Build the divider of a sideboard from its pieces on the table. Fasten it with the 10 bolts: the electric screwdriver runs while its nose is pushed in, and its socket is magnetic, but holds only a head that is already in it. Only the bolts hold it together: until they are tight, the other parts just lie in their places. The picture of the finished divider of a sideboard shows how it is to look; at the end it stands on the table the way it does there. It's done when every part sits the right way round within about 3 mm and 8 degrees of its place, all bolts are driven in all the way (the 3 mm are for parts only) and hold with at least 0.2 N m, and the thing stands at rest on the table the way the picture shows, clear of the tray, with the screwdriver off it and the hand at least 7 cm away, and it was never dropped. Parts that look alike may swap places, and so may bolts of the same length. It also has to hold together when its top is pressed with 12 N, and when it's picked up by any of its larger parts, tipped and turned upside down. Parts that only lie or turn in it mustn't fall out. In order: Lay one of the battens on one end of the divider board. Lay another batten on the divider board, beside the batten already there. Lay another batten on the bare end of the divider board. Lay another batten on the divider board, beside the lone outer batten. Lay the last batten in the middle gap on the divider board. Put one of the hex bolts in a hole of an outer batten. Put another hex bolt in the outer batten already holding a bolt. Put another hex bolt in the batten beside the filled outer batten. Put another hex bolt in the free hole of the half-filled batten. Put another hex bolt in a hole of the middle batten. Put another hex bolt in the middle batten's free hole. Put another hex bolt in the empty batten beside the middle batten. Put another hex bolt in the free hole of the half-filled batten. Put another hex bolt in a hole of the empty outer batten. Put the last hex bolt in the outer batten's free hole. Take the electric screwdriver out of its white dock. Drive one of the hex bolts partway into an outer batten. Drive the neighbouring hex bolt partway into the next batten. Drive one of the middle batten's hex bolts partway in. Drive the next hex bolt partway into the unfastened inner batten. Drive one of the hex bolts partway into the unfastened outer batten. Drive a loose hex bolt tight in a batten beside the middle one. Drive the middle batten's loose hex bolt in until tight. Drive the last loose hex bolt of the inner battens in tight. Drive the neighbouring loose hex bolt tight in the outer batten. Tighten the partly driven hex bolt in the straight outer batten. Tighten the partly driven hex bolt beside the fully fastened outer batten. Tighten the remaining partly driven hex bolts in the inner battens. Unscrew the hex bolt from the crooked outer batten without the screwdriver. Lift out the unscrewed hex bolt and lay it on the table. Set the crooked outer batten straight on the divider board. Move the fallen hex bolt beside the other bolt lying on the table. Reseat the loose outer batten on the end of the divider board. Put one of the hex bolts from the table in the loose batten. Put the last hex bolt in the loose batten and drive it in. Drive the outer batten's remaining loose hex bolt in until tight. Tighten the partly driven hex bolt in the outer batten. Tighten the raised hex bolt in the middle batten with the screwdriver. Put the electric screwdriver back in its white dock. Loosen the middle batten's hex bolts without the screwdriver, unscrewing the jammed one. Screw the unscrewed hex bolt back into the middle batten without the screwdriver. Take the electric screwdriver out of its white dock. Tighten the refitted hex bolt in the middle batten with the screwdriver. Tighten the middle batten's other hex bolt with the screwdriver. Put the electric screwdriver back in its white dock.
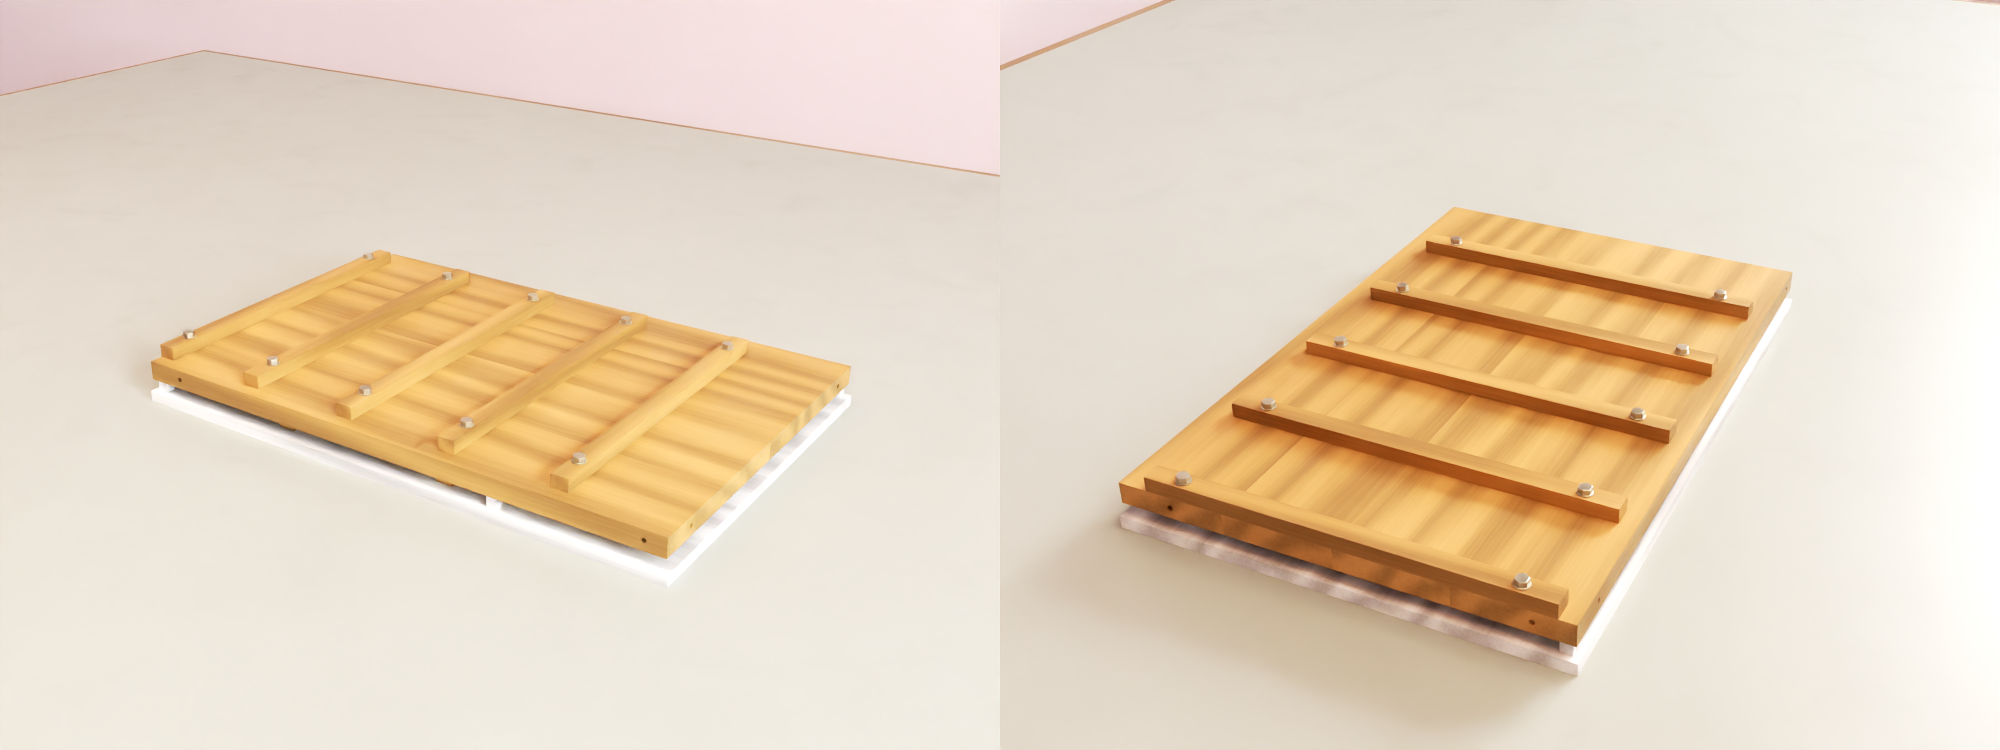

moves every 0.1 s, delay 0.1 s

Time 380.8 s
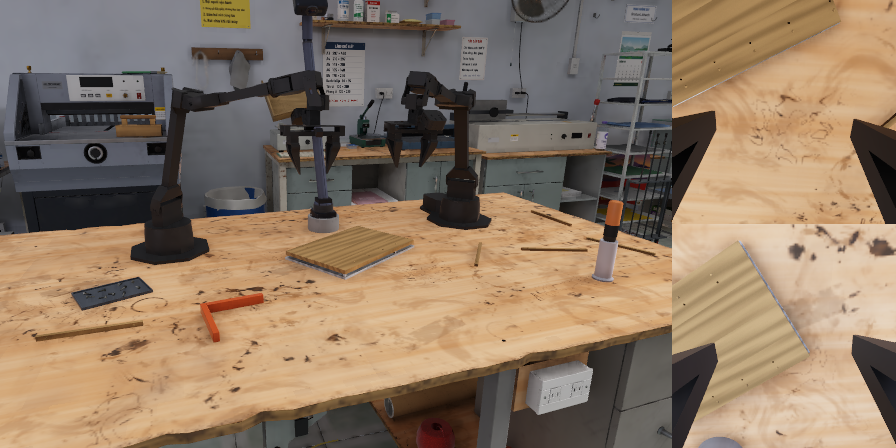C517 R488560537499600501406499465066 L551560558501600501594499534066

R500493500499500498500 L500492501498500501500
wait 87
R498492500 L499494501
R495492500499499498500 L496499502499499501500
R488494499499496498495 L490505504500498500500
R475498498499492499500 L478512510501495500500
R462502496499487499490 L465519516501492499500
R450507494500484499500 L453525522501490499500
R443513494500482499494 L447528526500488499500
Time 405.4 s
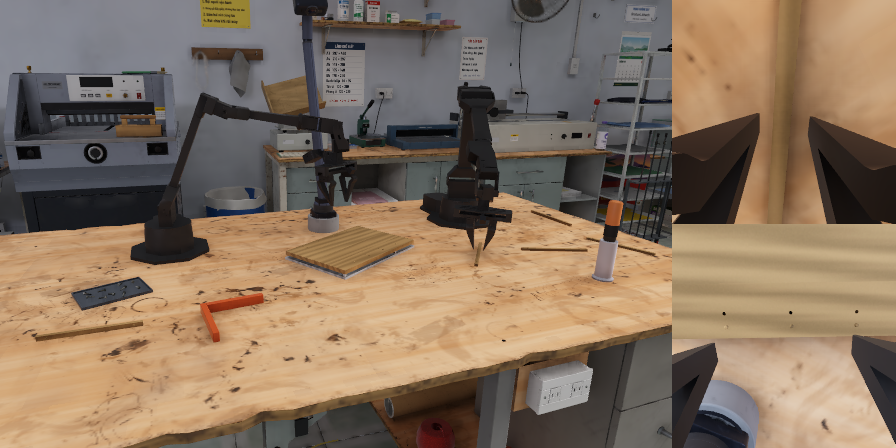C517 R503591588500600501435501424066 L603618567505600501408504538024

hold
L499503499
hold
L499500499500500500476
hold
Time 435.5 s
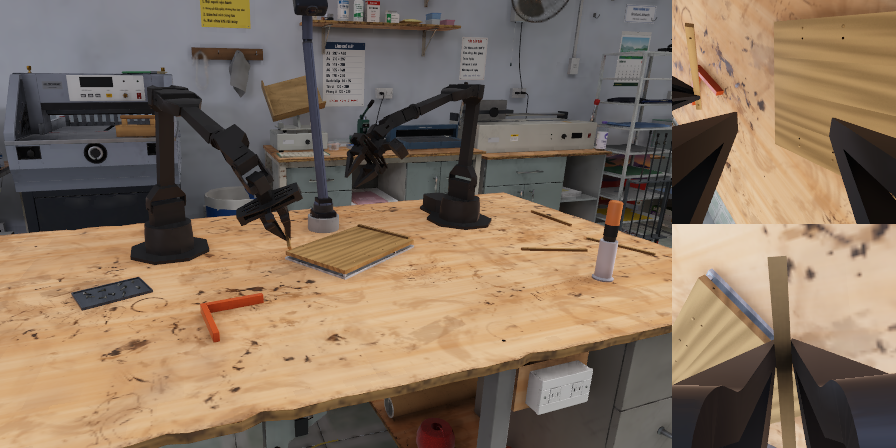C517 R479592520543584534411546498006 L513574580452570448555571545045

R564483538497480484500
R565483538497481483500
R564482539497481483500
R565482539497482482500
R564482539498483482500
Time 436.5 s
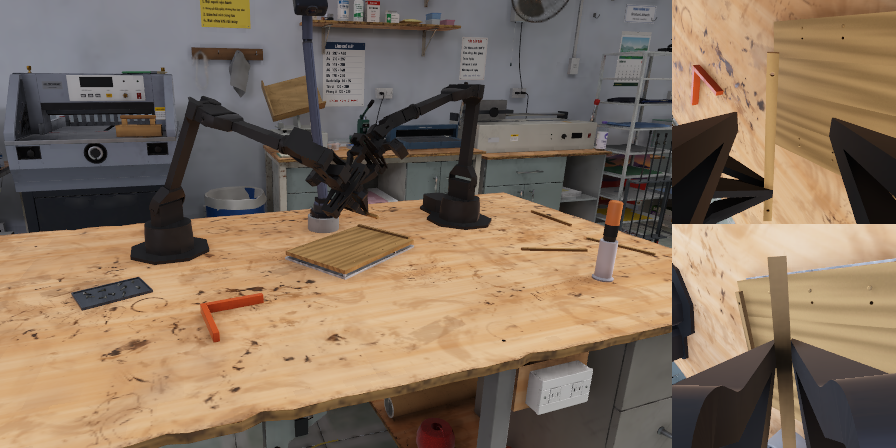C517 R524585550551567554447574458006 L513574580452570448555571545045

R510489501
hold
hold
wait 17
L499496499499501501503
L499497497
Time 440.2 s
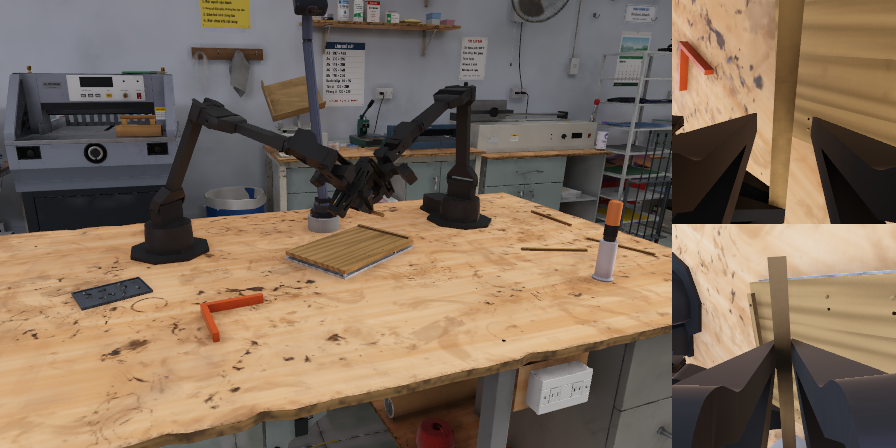C517 R526585550552566554449575458006 L515587560450571450555570546023

L497492496
L497492497498500502477
hold
hold
hold
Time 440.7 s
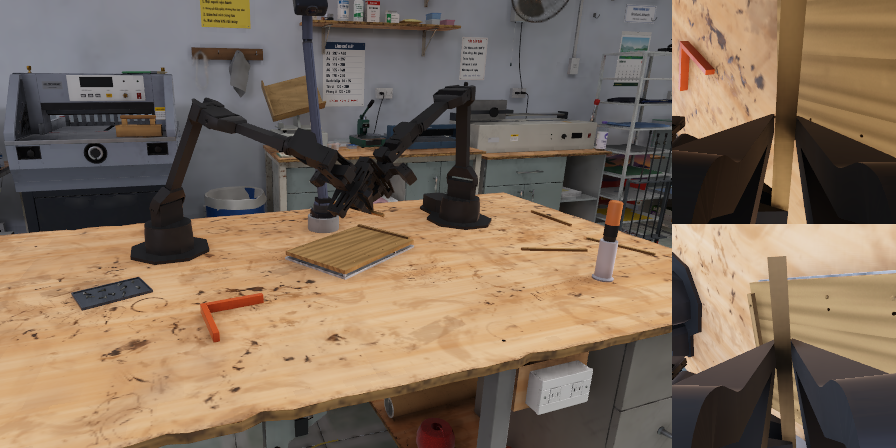C517 R526585550552566554449575458006 L515587560450571450555570546009

hold
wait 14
R504490501499500497516
hold
hold
hold
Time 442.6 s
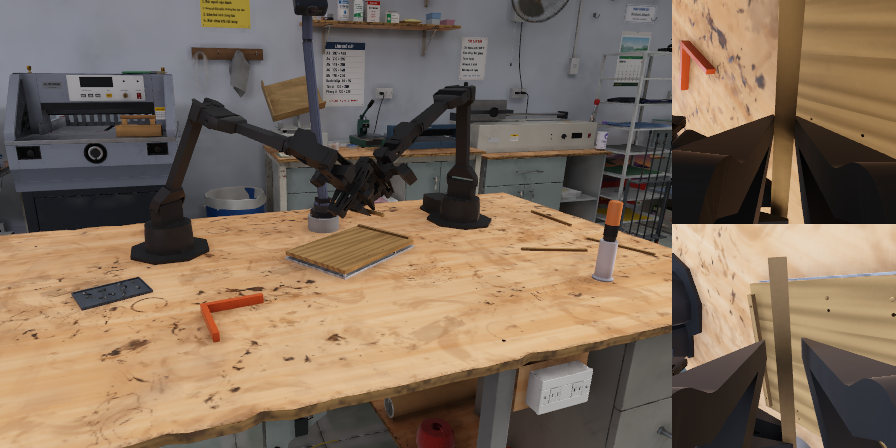C517 R526585550552566554449575458021 L515587560450571450554570545008

hold
R502486500 L499488499
R499479498499500496504 L502483502
R495471494 L506479508499500501500
R489463488498500496505 L509475517501500500500
R481457483 L506484528508499495500
R474455480496500497500 L499504538517498488500
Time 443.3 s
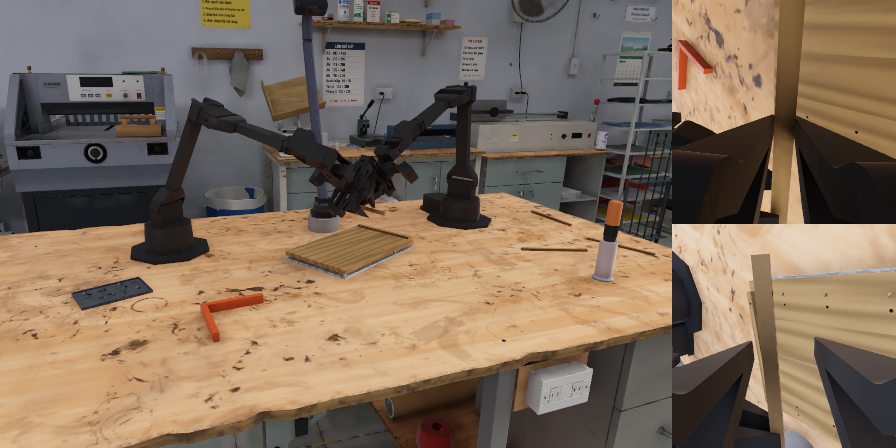C517 R524584549551566555449575458030 L517586561451572451555569547008

R463462481494499500500 L493521547524497481500
R452472484491498504503 L488531551528497475500
R442481487488498507500 L488537552528496471500
R436486488486498509500 L489535551525496470500
R432489489485497510500 L491527542519496474500
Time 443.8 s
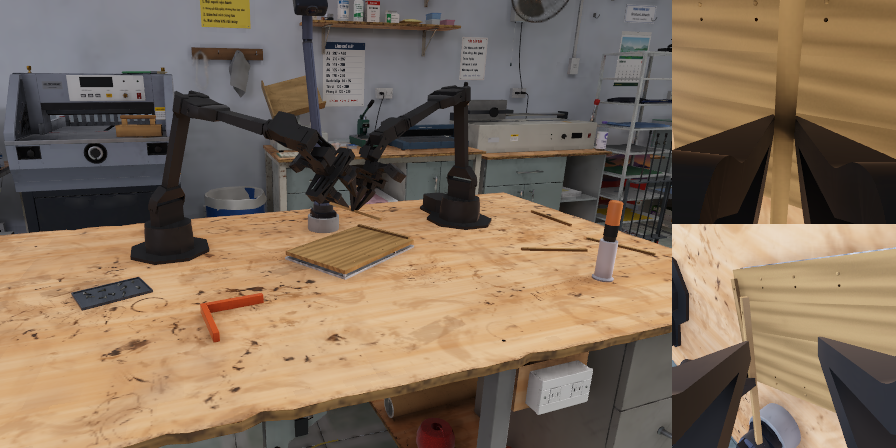C517 R510576542547573550446569452033 L516596579476594476566533567008

R430491490484497511503 L493516529513498481500
R429493491484497511500 L495506515
R429495493484497512500 L496499505502499496500
R429496494484497512500
R429497494484498512500
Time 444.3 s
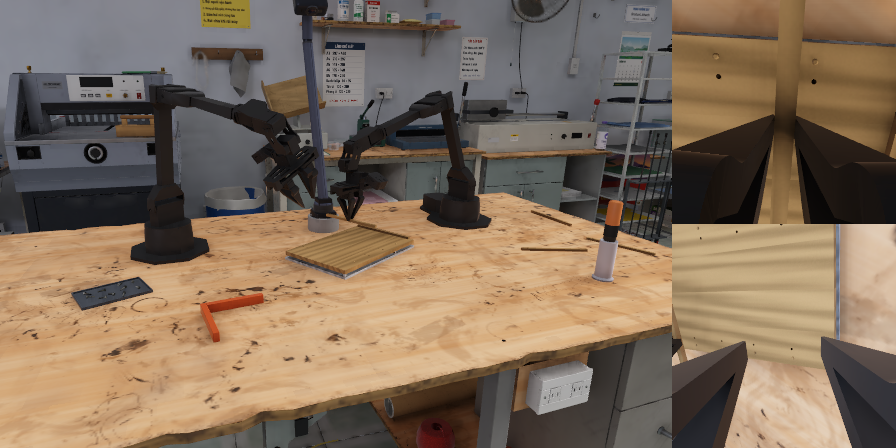C517 R481576538529589534437545437036 L514605591503600495568501573008

R428497495484498512500
R428497495484498513504
R431497496485498513500
R436497498486499512500
R448497498488499509500
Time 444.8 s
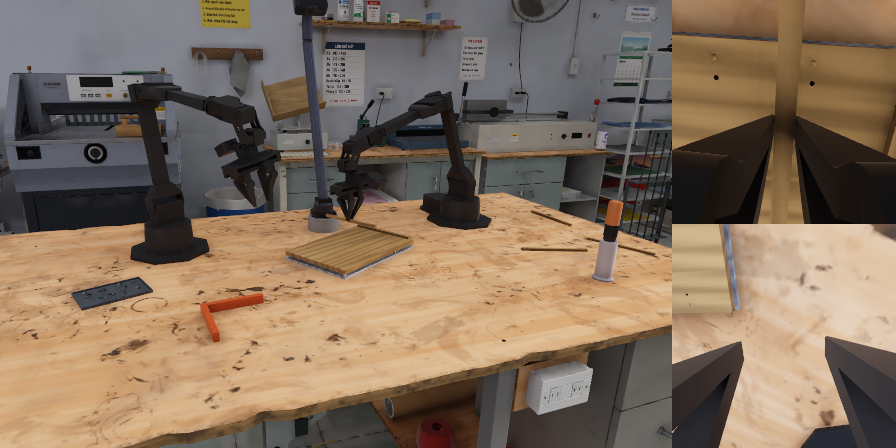C517 R456577536512598518433521429040 L514605591504600495568501573008

R464497499492500506500
R479497499495500503500
hold
R495496500
hold
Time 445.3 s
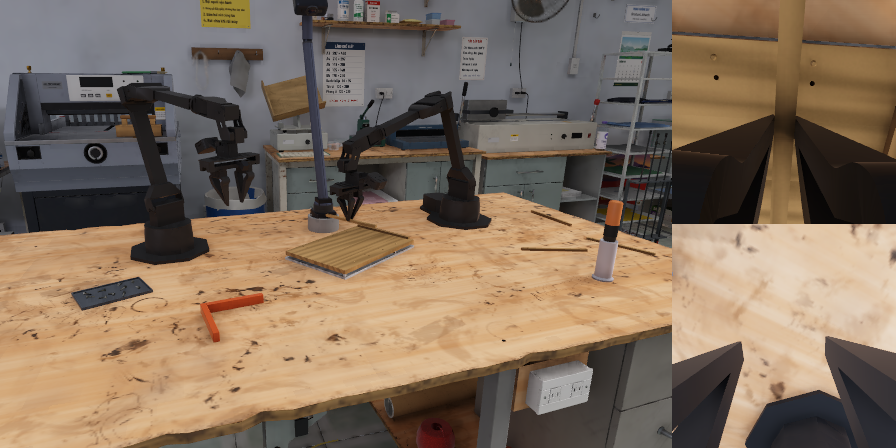C517 R442578536503600508433508427040 L514605591504600495568501573008

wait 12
L499491497499500502500
L504488496498500503500
L514490491
L525493486499500503500
L532495481
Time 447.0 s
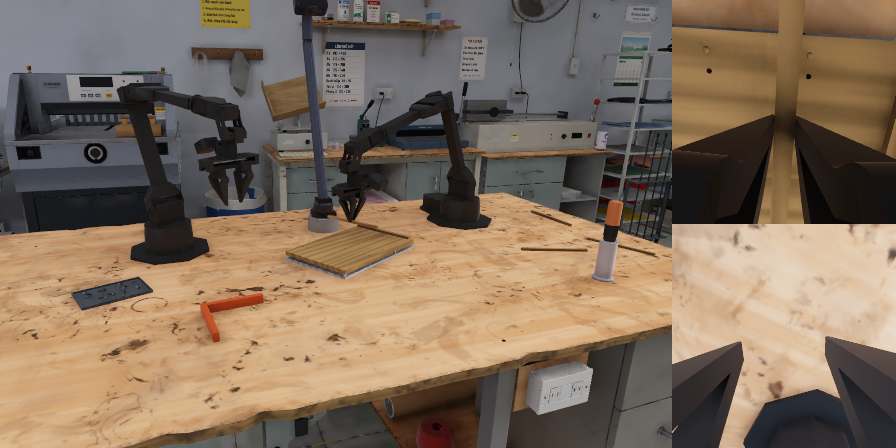C517 R442578536502600508433507426040 L517606591504600495569501573008

L534499480499500503500
L527505485499500502500
L517511492500500501500
L507510497
L501506499
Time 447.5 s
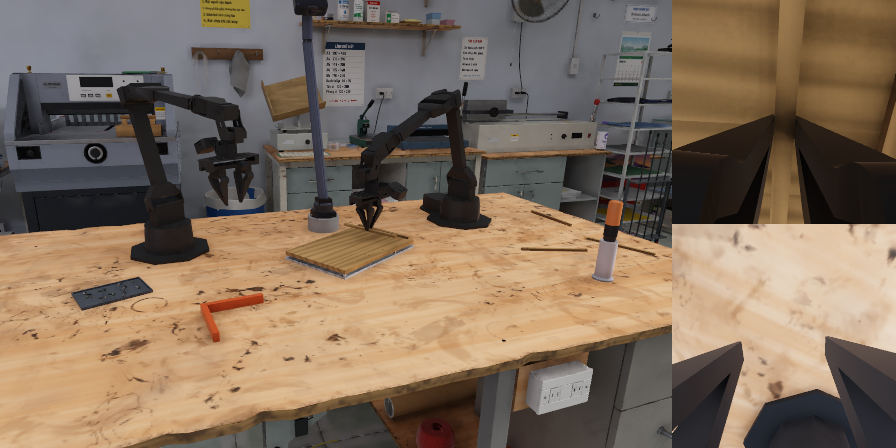C517 R442578536502600508433507426040 L528611585505600496569499573008

L499504499
L499501499
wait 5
L499498499
L499499499
L499501499
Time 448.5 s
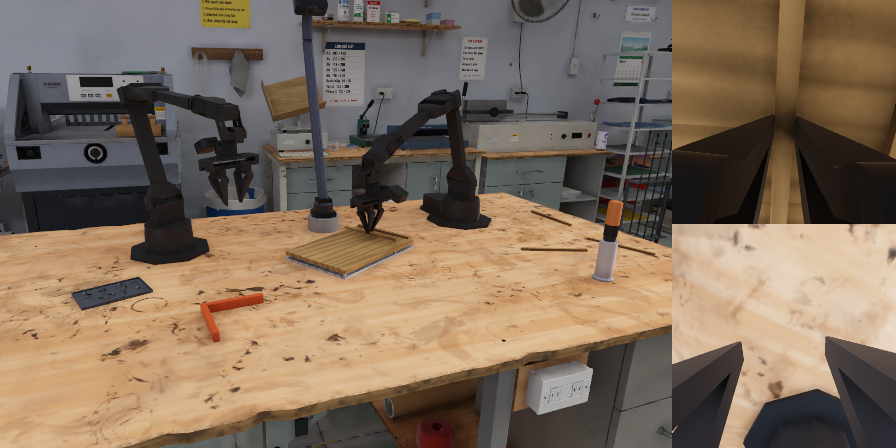C517 R442578536502600508433507426040 L529613585504600496569500573008

L499502498
L500503498
L500502498
L500503499
L500503501500500500500
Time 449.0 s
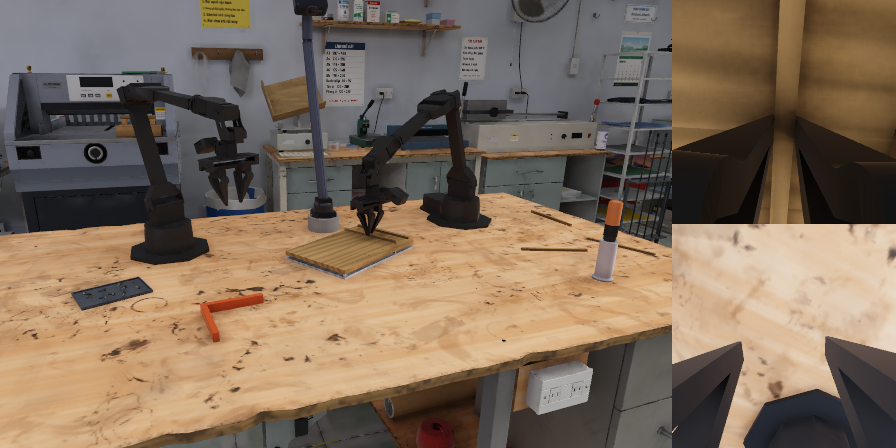C517 R442578536502600508433507426040 L529614585504600496569500573008

L500504502501500500500
L500503502
L501504503501500499500
hold
hold
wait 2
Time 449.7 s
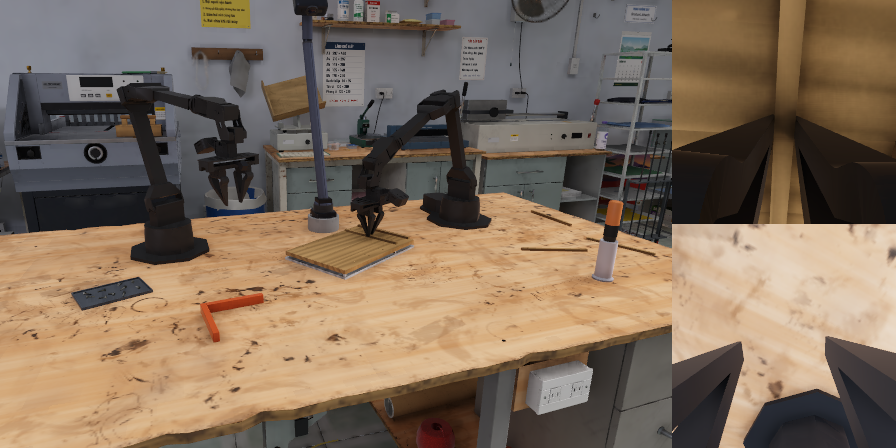C517 R441578536502600508433507426040 L529615585504600497569500573008

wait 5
L500501502501500500500
L499499501500500500515
L499498500500500501514
hold
hold
hold
hold
L499496499
L497488498499500502500
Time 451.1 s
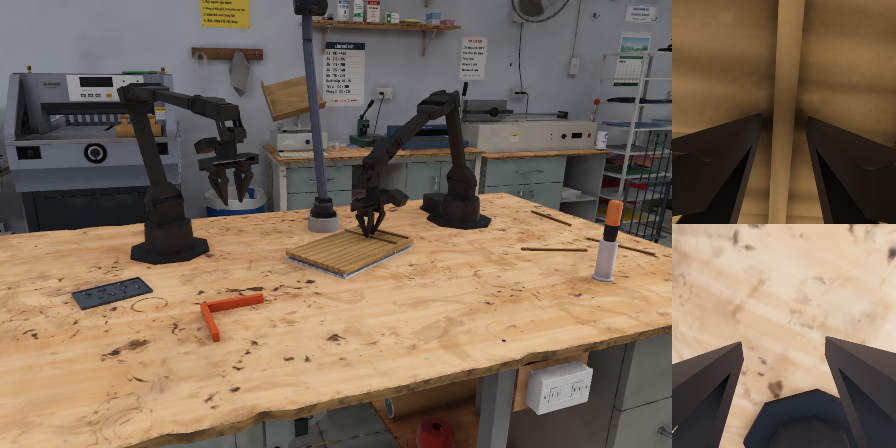C517 R441578536502600508433507426040 L529616585504600497569499573022

L495477497498500504513
L490463501498500506500
L483450506500499509529
L473442516503499512500
L464440525507500515518
L464446527507501515500
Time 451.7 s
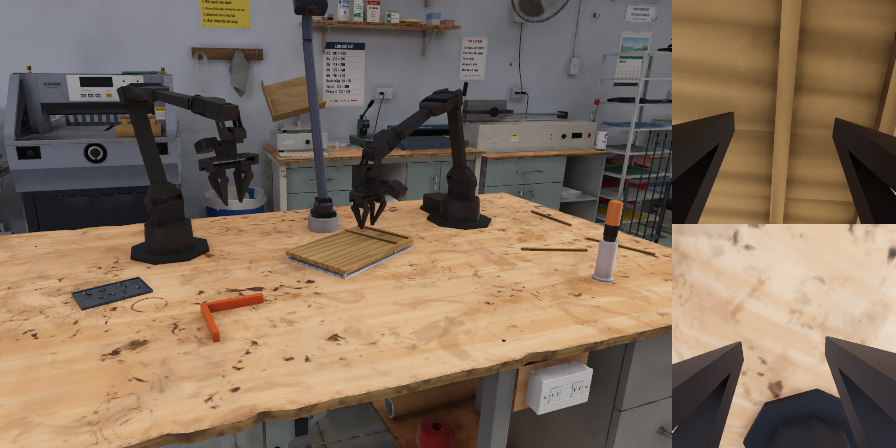C517 R441578536502600508433507426040 L526607587500600500568500574053

L470454522506501513500
L480466514503501510500
hold
hold
hold
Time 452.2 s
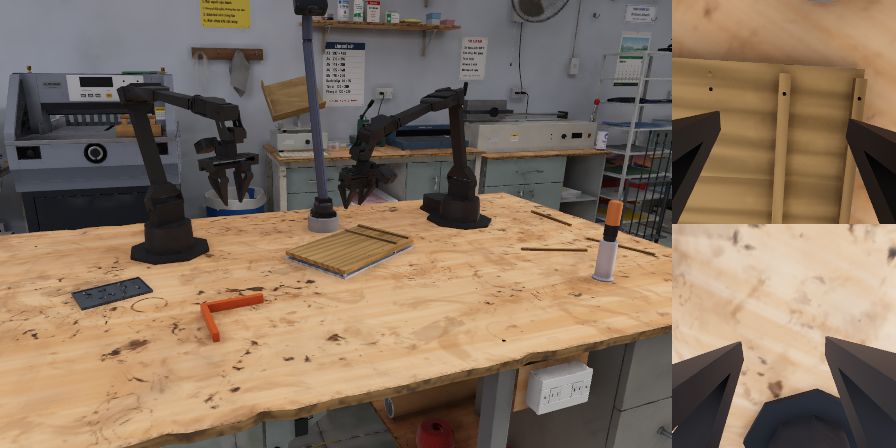C517 R441578536502600508433507426040 L517596596489599509568501573062

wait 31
L496484499
hold
hold
hold
hold
hold
hold
hold
hold
hold
hold
hold
hold
hold
hold
hold
hold
hold
hold
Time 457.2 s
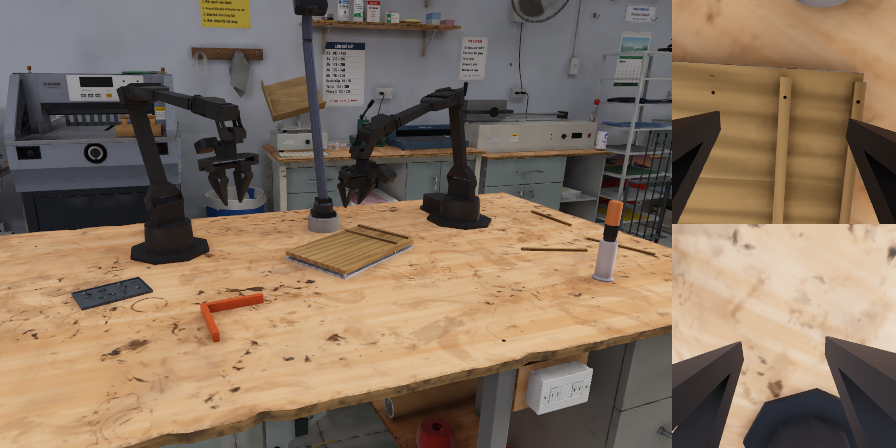C517 R441578536502600508433507427040 L517596596488599510568501573062

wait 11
L498486498498500503500
L503488497499500502500
L513490494499499500500
L531492487501497497500
L548494480502495493500
L561494475503494491500
L568495474504493490500
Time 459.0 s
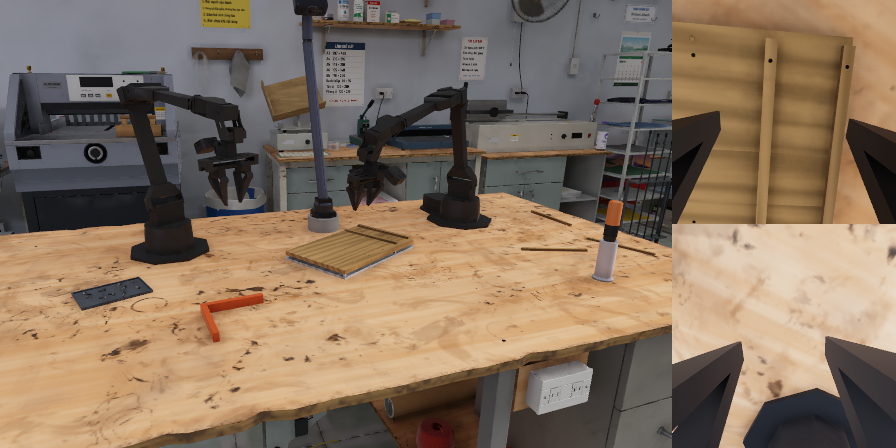C517 R441578536502600508433507427040 L526597592494599512566495575062

L570494475506492490500
L571496477507491490500
L572499478509490490500
L573502479510489491500
L573501479510488492500
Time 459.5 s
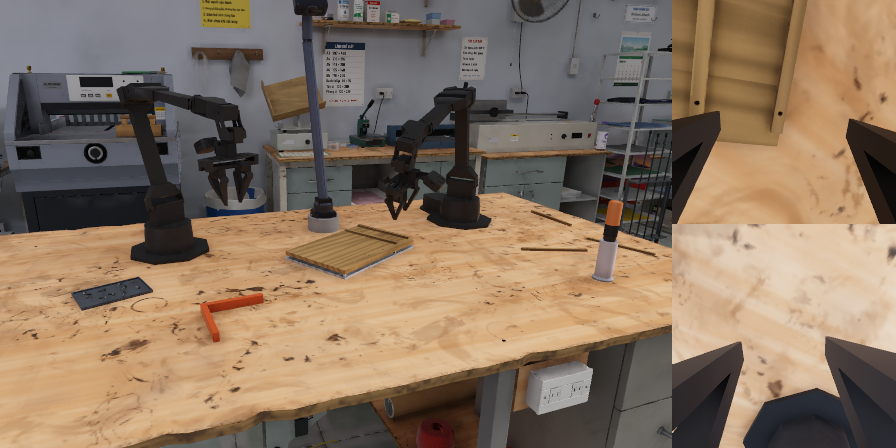C517 R441578536502600508433507427040 L557599582509596525553474580062

L572501479511487492500
L572502480512487493500
L571502481512486494503
L572501482511486495500
L572500484511485496500
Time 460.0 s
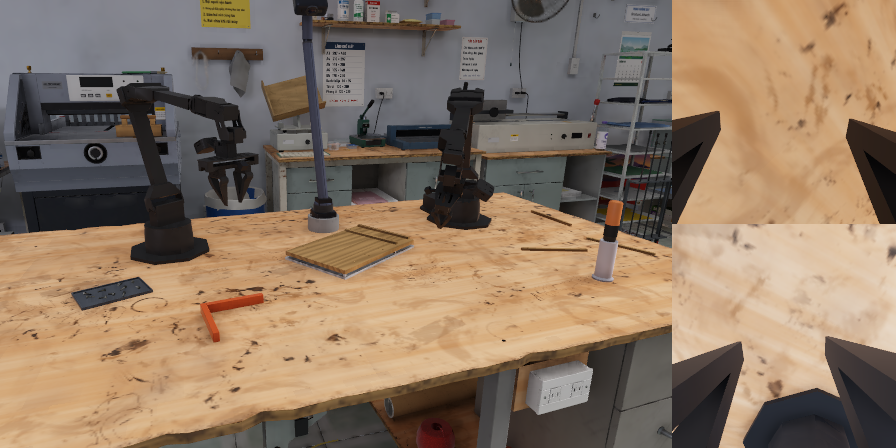C517 R441578536502600508433507427040 L583601575512590541537457583062

L572500485511485497500
L572500486510485498503
L572501486509485499503
L571501487508485500496
L571500487508486501500
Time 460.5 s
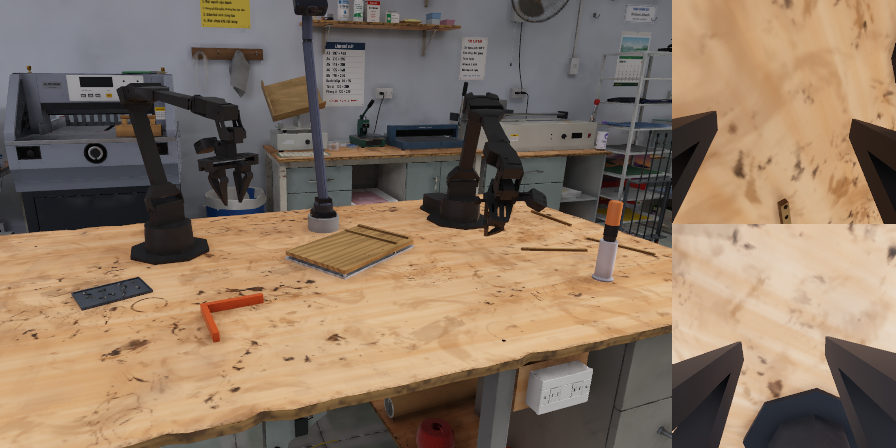C517 R441578536502600508433507427040 L612603570504582557519443580065

L570500488507486501496
L567499490505487501500
L560499492503489500500
L544498493501492500500
L527498494
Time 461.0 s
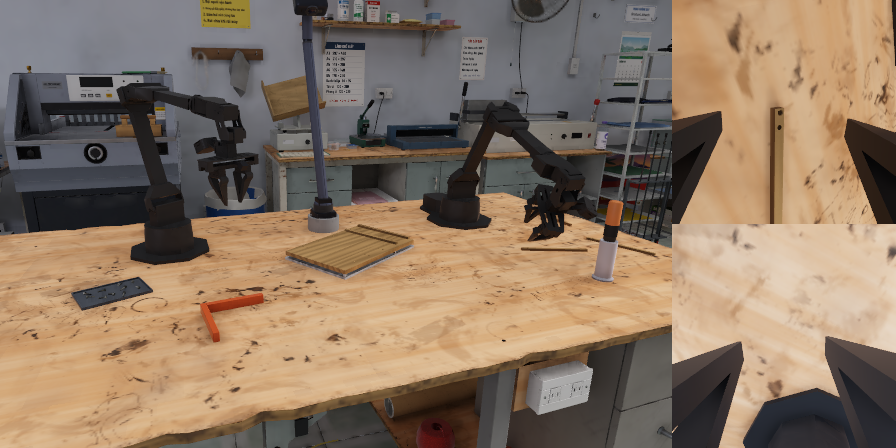C517 R441578536502600508433507427040 L638604567492576564506436577060

L513497495500498500500
hold
hold
hold
hold
hold
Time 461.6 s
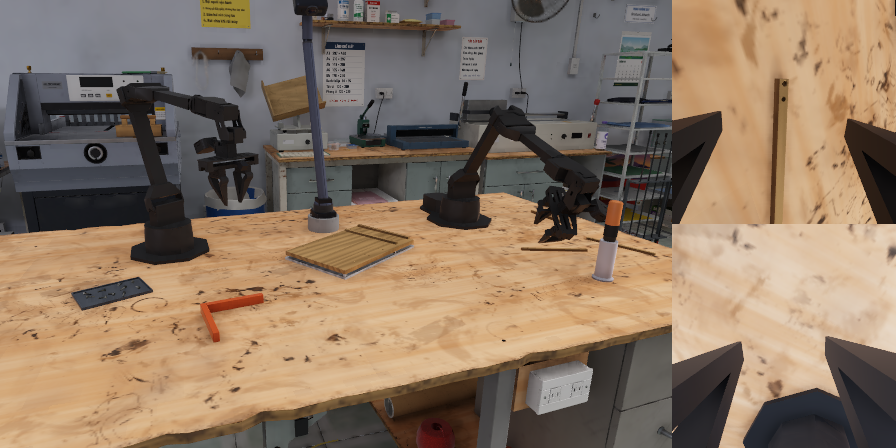C517 R441578536502600508433507427040 L643605566489575565504435576060

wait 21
L502495499498500499503
L504493500495500499500
L509492503489500499486
L522495509479501499500
L535498513468502498474
L546504518461503495500
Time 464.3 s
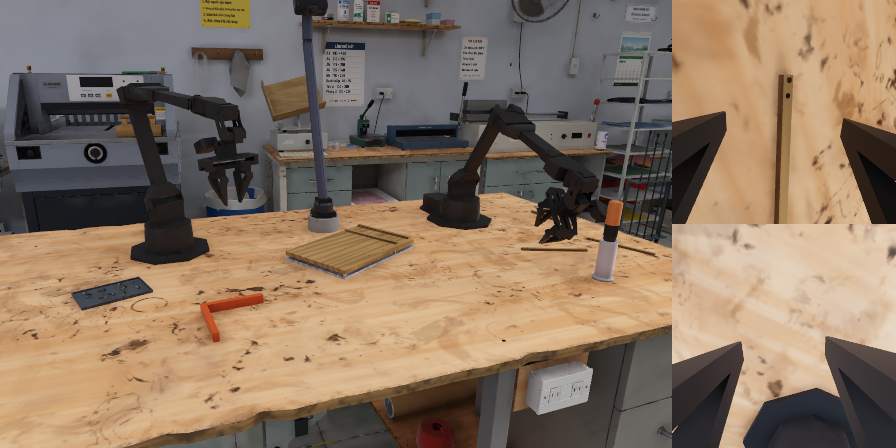C517 R441578536502600508433507427040 L644606567490579560505440580052

L550509520459503492483
L548511519461503489500
L542513516466503488500
L529518511477503490500
L517522506486502494500
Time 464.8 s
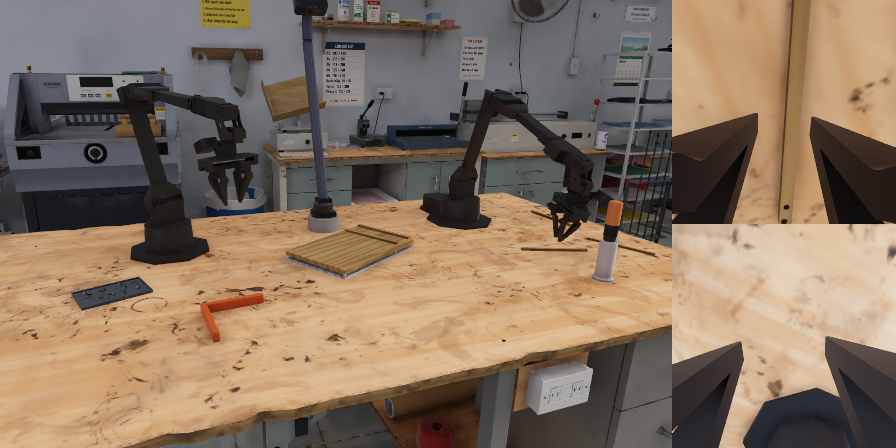C517 R441578536502600508433507427040 L662613576499599516507484598026

L506519501
R500495499 L502513498496501499503
L501509498
L501505499499500500495
hold
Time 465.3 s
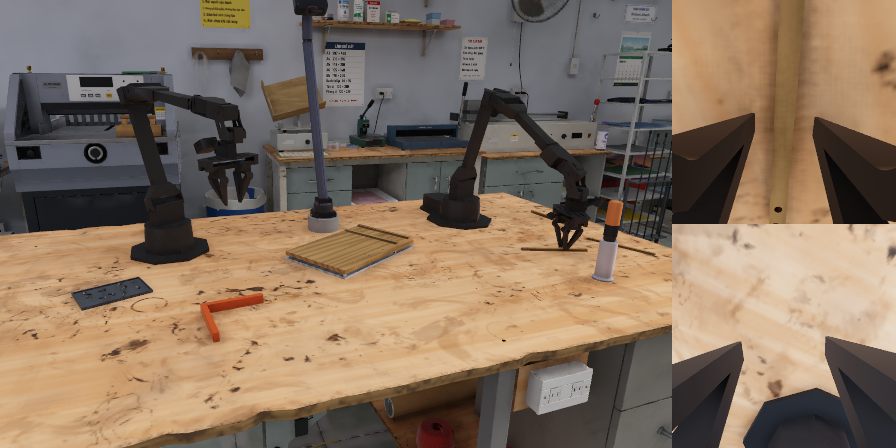C517 R441578536502600508433507427040 L666621577504600504509495599029

L501500500499499500474
hold
hold
L501499499500500499500
hold
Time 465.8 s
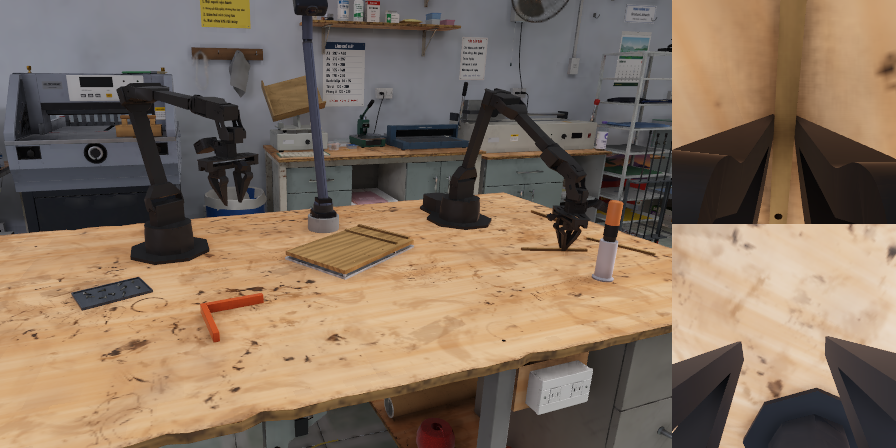C517 R441578536502600508433507427040 L666621577504600504509495600008

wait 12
R501495499 L502496498499500499500
R504495499501500498500 L503489496498500499500
R510494500505500495500 L505480495497500498500
R521493503511499490500 L505468495
R531492505518499485504 L504457495496499497500
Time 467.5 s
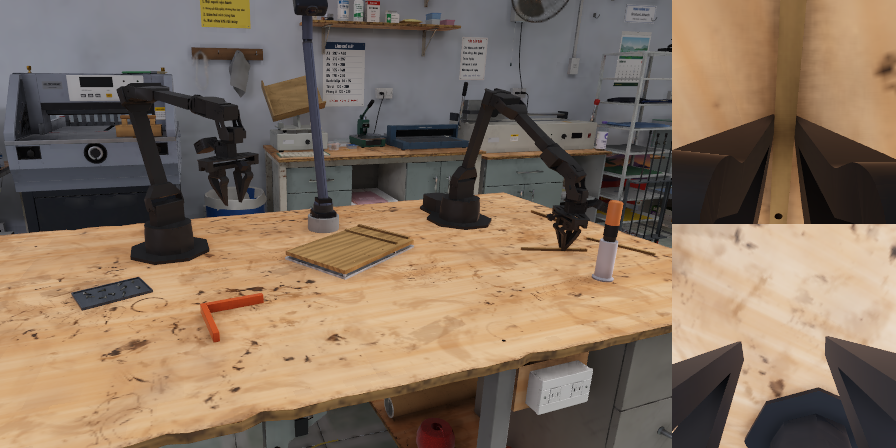C517 R442578536503600509433509427040 L666621578504600505509495599008

R540490507523499480500 L498452496495500496500
R544489509527499476500 L488454495493501495500
R545490511529499474500 L472460490489504492500
R544490513530500473505 L456468487484507490500
R544489514530501473505 L443474484479511489500
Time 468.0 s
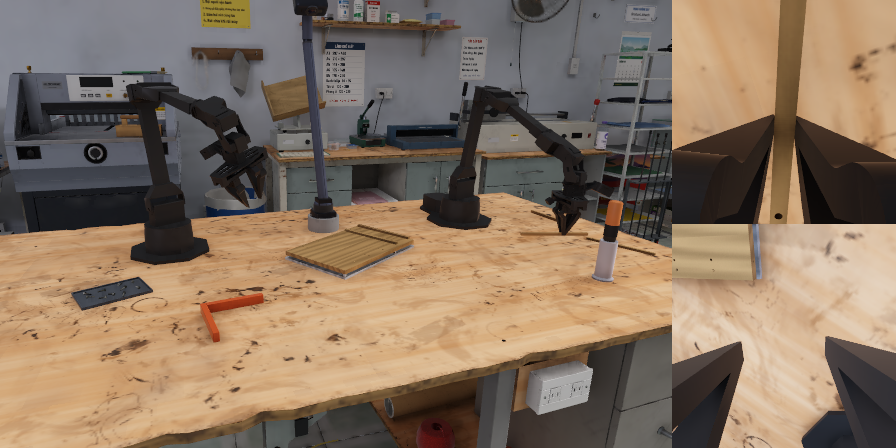C517 R455576540526588540442547434041 L663608577507600501509498600008

R543488514529502473500 L437478483476513490500
R542489516529502473500 L433479484474514492500
R542490517529503473500 L431479484472515494500
R541490516528505474500 L430479485472516497500
R540491516527507474503 L430479485472516499500
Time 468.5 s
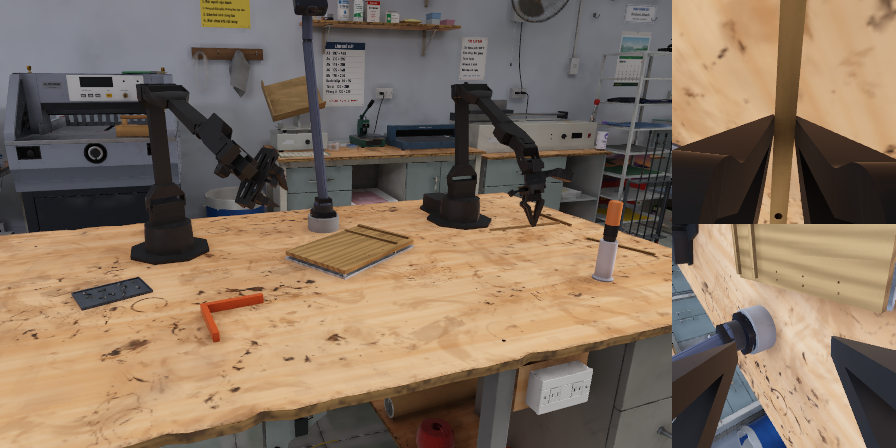C517 R472574546552552568466586461046 L638602571516594470526525593008

R539491517526508476500 L428480486472517502500
R537492516524509477496 L427479487473517505500
R535493515522510480500 L426479487474518507500
R530494513518510483500 L426479488476519508500
R522494510513508488500 L426481489478520509500
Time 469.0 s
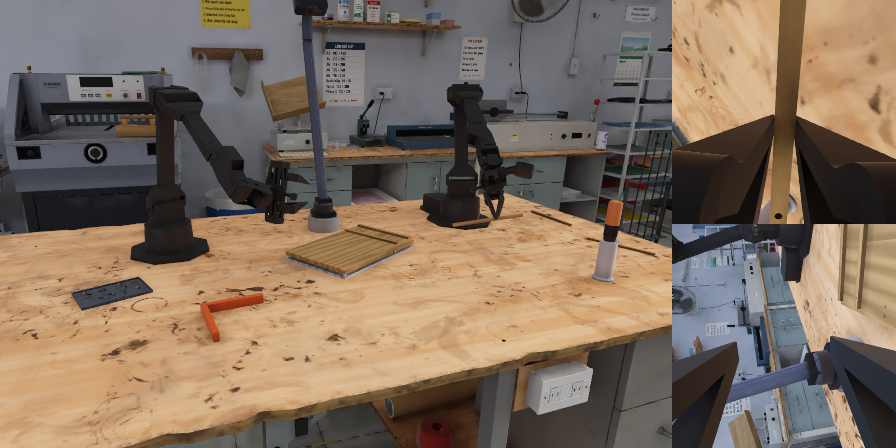C517 R487572552569508572494600495045 L609596566503578437543556571008

R513495506 L425482489480521508500
L425480488480521509500
L424480488481521510500
R501496501501501498500 L424480490483520512500
L426479491484518513500
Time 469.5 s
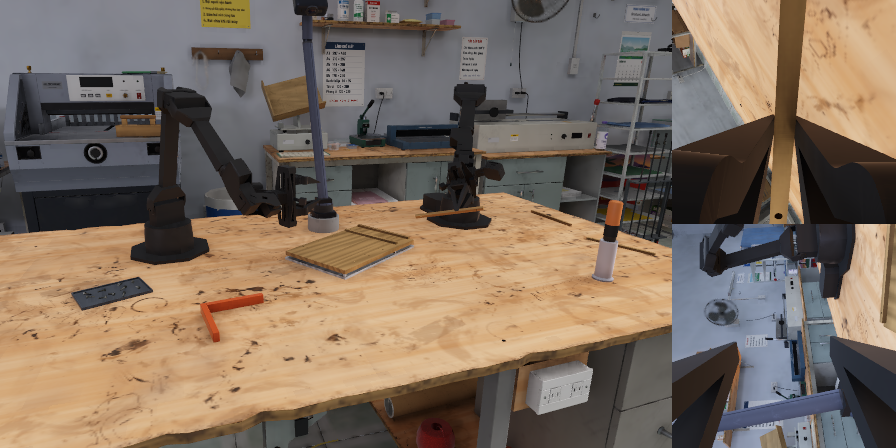C517 R493571554574493567504600506045 L580590561474557422551577539008

L425478492485517515500
R500497501 L424477492486516518500
L424476492488514521500
L425476493489514522500
L425475494489514522500
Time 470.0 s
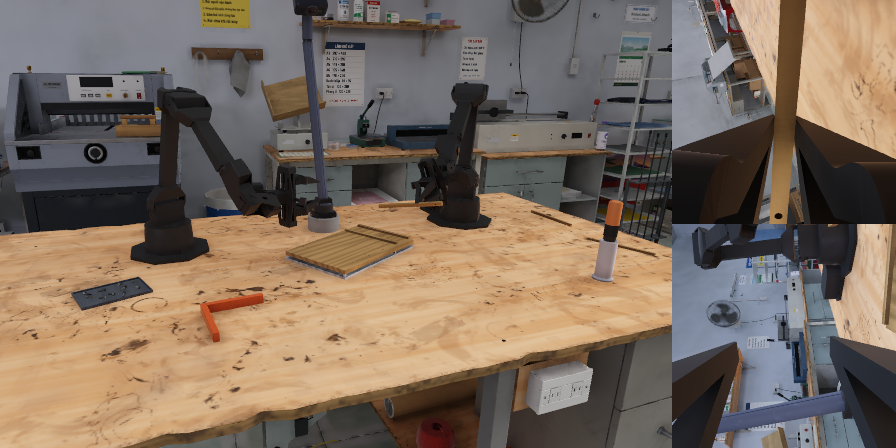C517 R493571554575493566504600506045 L551584559447535423539591515008

L427476494490514523500
L431476495491513523500
L440478495492511521500
L456481496494508515500
L472485497495505510500
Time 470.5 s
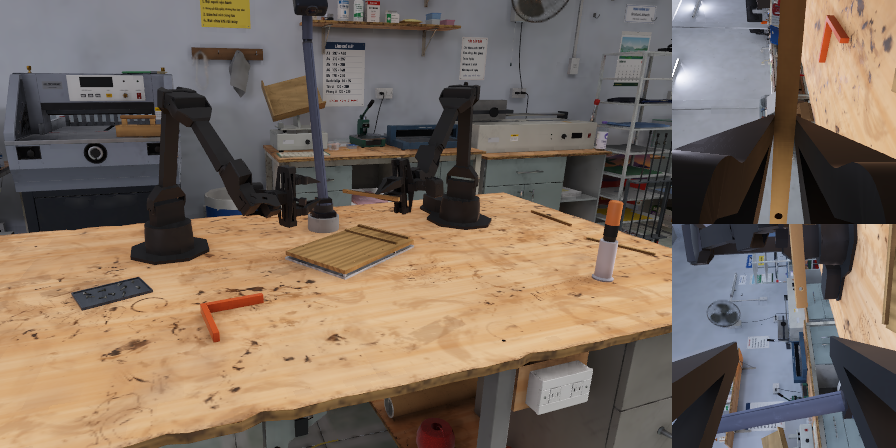C517 R493571554575493566504600506045 L524578557428509432512599501008

hold
hold
hold
L497491499498501502500
hold
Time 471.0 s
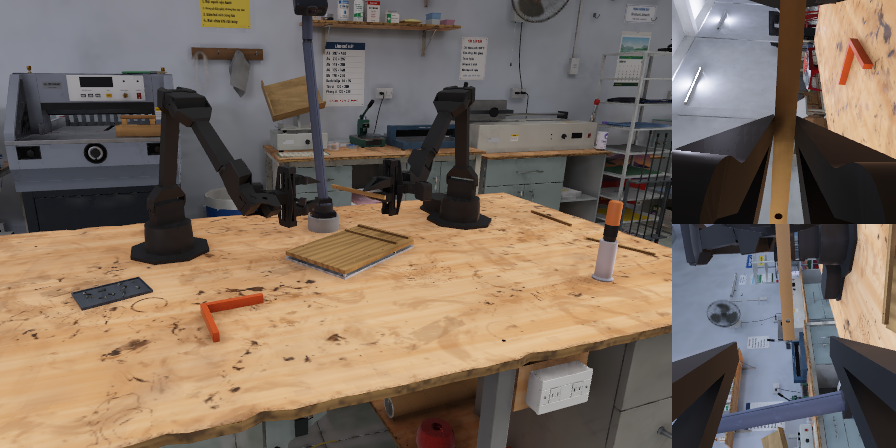C517 R493571554575493566504600506045 L517577557425502434505600498008

L497491498
hold
hold
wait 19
R502496500500500498503
R505495499
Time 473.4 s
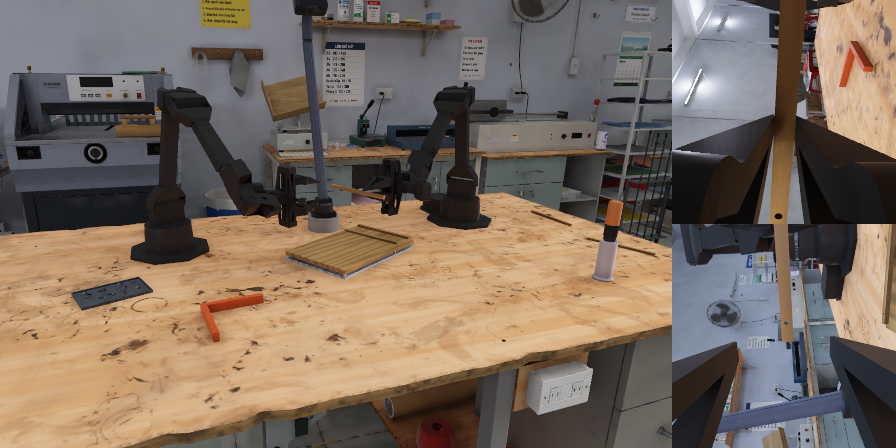C517 R493571554575493566504600506045 L517577557424502435504600498008

R512495497499500498490
R522494495
R532494493499500498485
R540494491
R545494491500500498494
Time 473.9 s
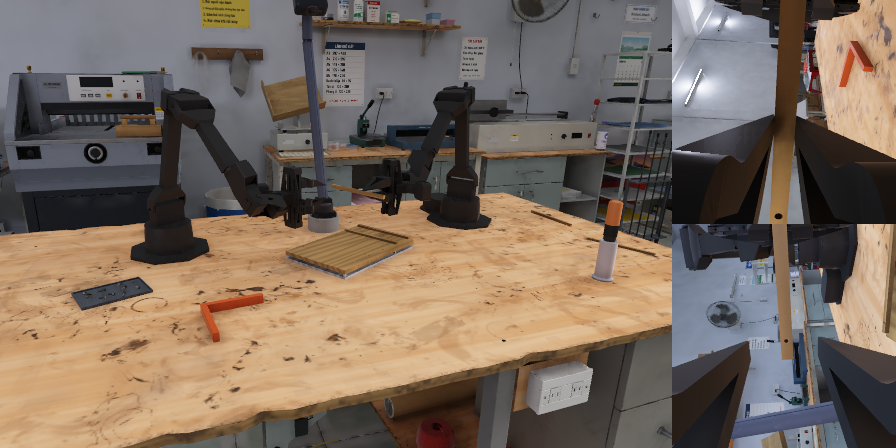C517 R498571553574493567504600506029 L517576557424502435504600498008

R545494494
R541493498
R533493504
R525492507
R518492508
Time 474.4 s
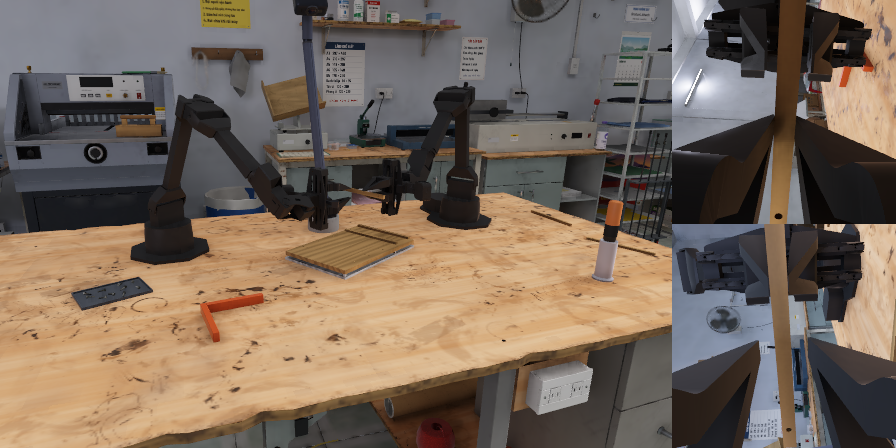C517 R514572552574492567504600507023 L517576557424502435504600498008

R513492507500500498503
R509492504
R507492502500500498496
hold
hold
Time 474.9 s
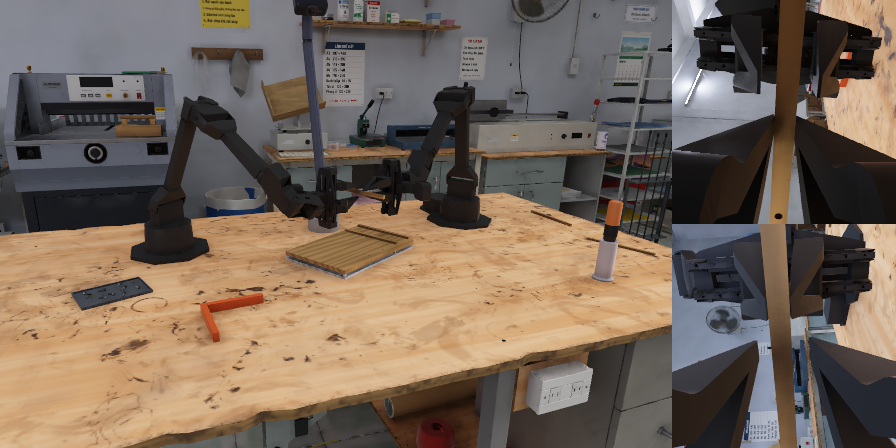C517 R518572554574492567504600507022 L517576557424502435504600498008

hold
R502492500499501498478
hold
R502492500
hold
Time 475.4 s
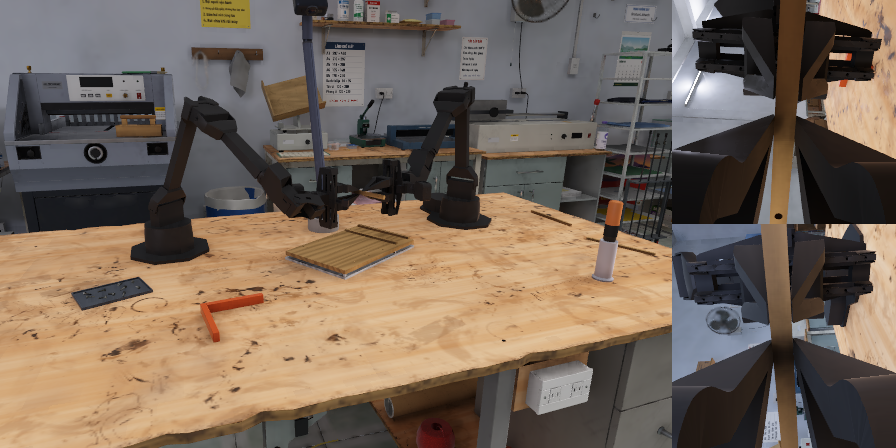C517 R518572554574492567504600507009 L517577557424502435505600498008

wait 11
L498491499
hold
hold
hold
hold
hold
L498491499498500502515
L498491499498500502514
hold
hold
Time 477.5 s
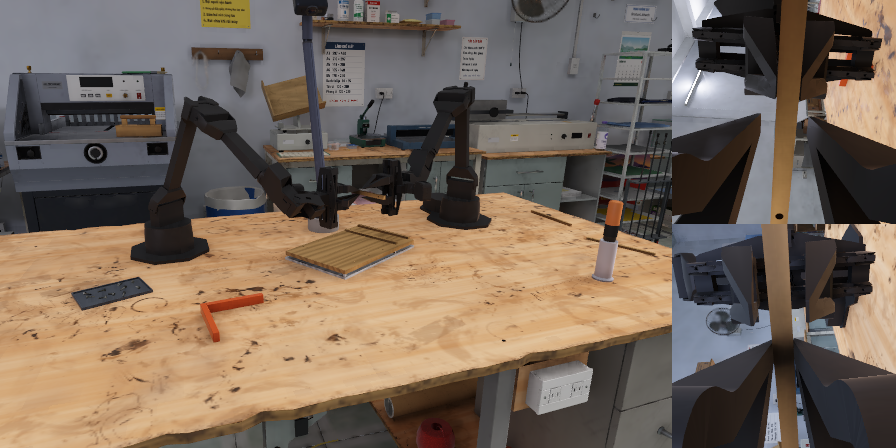C517 R518572554574493567503600507008 L517577557424502435504600498022

hold
R498489499499500497500 L500489501
R494486498 L504487503497500502504
R487486493498499498500 L511486510
R480487487497498499500 L520486518497500502504
R478489487494495505500 L530485521498499502500
R479494493490491511500 L538489519500496500500
